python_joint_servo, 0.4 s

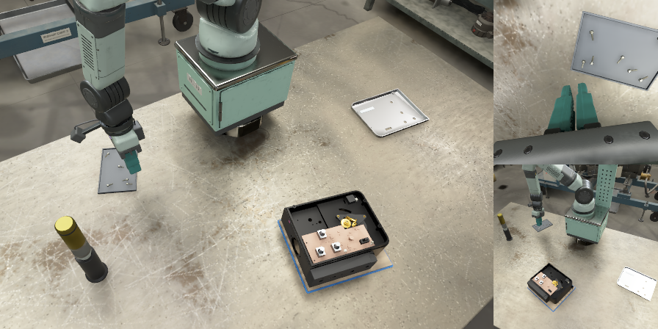R joints 66 45 -18 133 85 22 111, 86 -359 79, 17 2 -99, -98 5 -17, 10. Camera 662 -489 829, -46 40 -80, 57 82 8
arm.servo_j([1.151, 0.787, -0.308, 2.322, 1.476, 0.389, 1.931])
arm.gripper.move(0.010)

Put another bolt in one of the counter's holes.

arm.servo_j([1.127, 0.840, -0.415, 2.306, 1.477, 0.336, 2.431])
